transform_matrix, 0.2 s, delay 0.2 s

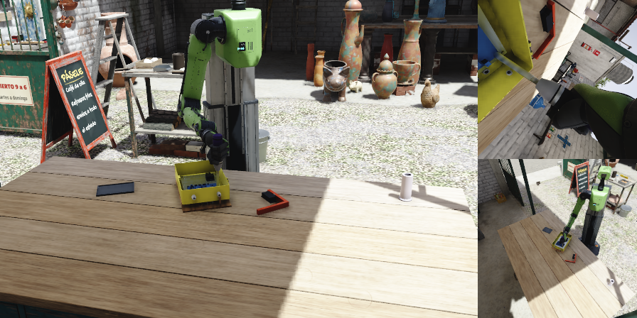R 605 -317 954, 76 -64 -9, 63 77 -11, 0, tips 37 65 102, 19 34 73, 6 33 71, -9 30 66. Base. Camera 2179 -751 1590, -88 30 -37, 33 94 -3
matrix: -0.141 0.632 0.762 0.605 -0.023 0.768 -0.641 -0.317 -0.990 -0.108 -0.094 0.954; gripper: 0.000; thumb: 0.037 0.065 0.102; index: 0.019 0.034 0.073; middle: 0.006 0.033 0.071; ring: -0.009 0.030 0.066
base: 0.000 0.000 0.000

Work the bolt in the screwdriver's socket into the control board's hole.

matrix: -0.138 0.631 0.763 0.607 -0.006 0.770 -0.638 -0.318 -0.990 -0.092 -0.102 0.953; thumb: 0.034 0.071 0.099; index: 0.022 0.044 0.054; middle: 0.006 0.045 0.055; ring: -0.010 0.044 0.055
base: 0.000 0.000 -0.001
